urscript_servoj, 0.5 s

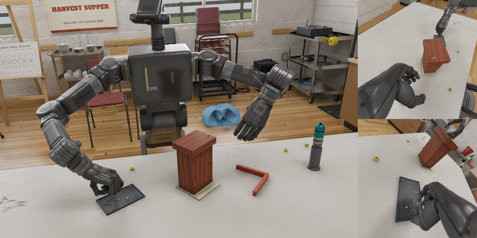R joints 65 46 -64 74 105 -75 -74, 514 -237 39, 0 0 -100, -5 100 0, 8, tips 18 30 106, 18 64 108, 7 43 74, -10 40 66, -21 39 59. L joints 70 52 -46 88 101 -97 10, 455 248 211, -55 -20 -81, -72 60 35, 44, tips 15 -18 124, 21 -76 125, 4 -76 125, -13 -77 122, -28 -79 109. Torso joints 246. Base. Camera 1331 -71 654, -91 10 -40, 13 99 -5
servoj([1.1414, 0.8057, -1.1226, 1.2962, 1.8408, -1.3138, -1.2935]) # right
rq_move(233) # right
set_thumb([0.018, 0.030, 0.106]) # right
set_index([0.018, 0.064, 0.108]) # right
set_middle([0.007, 0.043, 0.074]) # right
set_ring([-0.010, 0.040, 0.066]) # right
set_little([-0.021, 0.039, 0.059]) # right
servoj([1.2272, 0.9083, -0.8043, 1.5443, 1.7683, -1.6938, 0.1705]) # left
rq_move(139) # left
set_thumb([0.015, -0.018, 0.124]) # left
set_index([0.021, -0.076, 0.125]) # left
set_middle([0.004, -0.076, 0.125]) # left
set_ring([-0.013, -0.077, 0.122]) # left
set_little([-0.028, -0.079, 0.109]) # left
set_torso([0.246])
set_base([0.000, 0.000, 0.0000])

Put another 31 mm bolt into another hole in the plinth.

servoj([1.1084, 0.8132, -1.1265, 1.3110, 1.8235, -1.2840, -1.2967]) # right
set_index([0.018, 0.063, 0.108]) # right
set_middle([0.006, 0.044, 0.074]) # right
set_little([-0.021, 0.039, 0.060]) # right
servoj([1.2268, 0.9077, -0.8044, 1.5431, 1.7684, -1.6938, 0.1699]) # left
rq_move(138) # left
set_index([0.021, -0.077, 0.125]) # left
set_middle([0.004, -0.077, 0.125]) # left
set_base([0.000, 0.000, -0.0001])
